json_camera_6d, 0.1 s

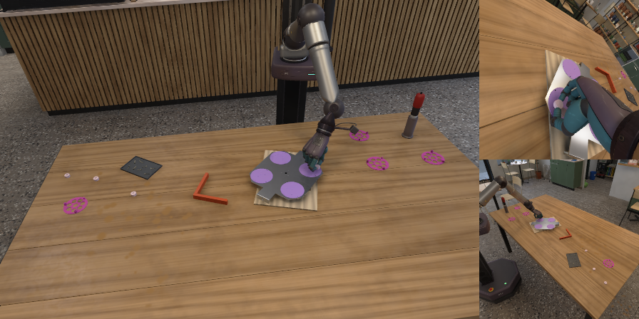R 297 34 1292, 4 77 63, -64 50 -58, 7, tips 18 31 107, 18 61 108, 7 45 65, -10 42 59, -22 41 53. Base. Camera 877, -4 -78 -62
{"arm": {"position": [0.297, 0.034, 1.292], "rotation": [0.765, 0.384, -0.517, -0.642, 0.503, -0.578], "gripper": 0.007, "thumb": [0.018, 0.031, 0.107], "index": [0.018, 0.061, 0.108], "middle": [0.007, 0.045, 0.065], "ring": [-0.010, 0.042, 0.059], "little": [-0.022, 0.041, 0.053]}, "base": [0.000, 0.000, 0.000]}

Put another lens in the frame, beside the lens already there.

{"arm": {"position": [0.297, 0.040, 1.296], "rotation": [0.766, 0.383, -0.516, -0.642, 0.503, -0.579], "gripper": 0.004, "thumb": [0.018, 0.032, 0.106], "index": [0.019, 0.057, 0.106], "middle": [0.007, 0.045, 0.065], "ring": [-0.011, 0.042, 0.058], "little": [-0.021, 0.041, 0.053]}, "base": [0.000, 0.000, 0.000]}
